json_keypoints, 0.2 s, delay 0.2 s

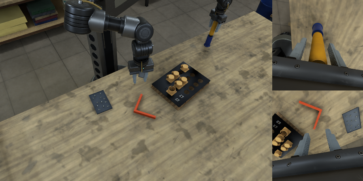R 510 -380 267, 0 0 -100, -64 -77 0, 41. L 597 405 159, 0 0 -100, 91 -42 0, 56. Base. Camera 863 -928 1047, -34 50 -80, 81 59 3
{"right": {"points": [510.3, -379.6, 387.2, 529.8, -356.4, 267.1, 490.6, -403.1, 267.2]}, "left": {"points": [596.9, 404.9, 278.6, 631.5, 388.4, 158.7, 562.7, 420.7, 158.5]}, "base": [0.0, 0.0, 0.000]}

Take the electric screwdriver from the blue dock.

{"right": {"points": [510.5, -379.5, 387.1, 530.0, -356.3, 267.1, 490.8, -403.0, 267.2]}, "left": {"points": [597.0, 404.9, 278.4, 606.3, 400.3, 158.5, 588.2, 408.8, 158.4]}}
